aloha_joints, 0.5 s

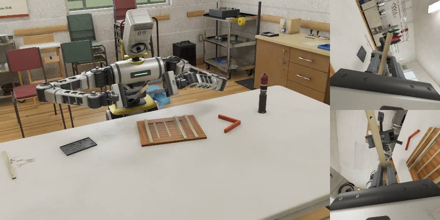R joints 91 73 -92 119 1 44 -32, 370 -100 217, 0 100 0, 50 0 -87, 13. L joints 72 36 -62 105 -45 33 10, 431 -61 253, 0 -100 -1, -50 0 87, 32. Torso joints 232. Base. Camera 1744 -518 734, -85 34 -39, 39 92 -5
[1.263, 0.624, -1.081, 1.828, -0.786, 0.575, 0.176, 0.30, 1.581, 1.275, -1.609, 2.076, 0.015, 0.770, -0.557, 0.12, 0.232, 0.000, 0.000, 0.000]

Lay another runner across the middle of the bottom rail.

[1.282, 0.571, -1.111, 1.805, -0.815, 0.539, 0.186, 0.30, 1.581, 1.275, -1.609, 2.076, 0.015, 0.769, -0.557, 0.00, 0.232, 0.000, 0.000, 0.000]
